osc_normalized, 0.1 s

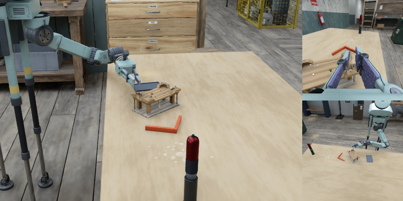R 709 -353 146, 37 -90 -24, -93 -38 0, 16. Base. Camera 704 -1945 760, 4 91 -41, 100 -5 0

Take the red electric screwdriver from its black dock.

[0.000, 0.000, 0.000, 0.007, 0.002, 0.000, 0.74, 0.000, 0.000, 0.000]
